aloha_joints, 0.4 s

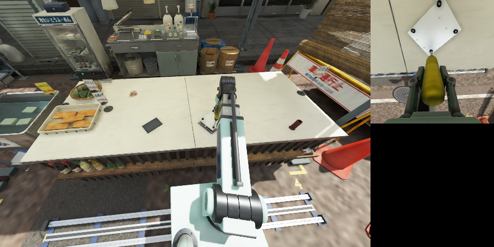R joints 12 100 47 47 -1 -99 -12, 587 -120 231, 1 -2 -100, -1 -100 2, 35. Torso joints 630. Base. Head -5 52. Camera 30 163 852, 61 -6 -79, -9 -100 0
[0.212, 1.749, 0.047, 0.047, -0.020, -1.729, -0.208, 0.36, 0.630, 0.000, 0.000, 0.000, -0.094, 0.915]

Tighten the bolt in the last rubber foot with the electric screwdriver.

[0.207, 1.752, 0.047, 0.047, -0.031, -1.741, -0.206, 0.00, 0.630, 0.000, 0.000, 0.000, -0.095, 0.915]
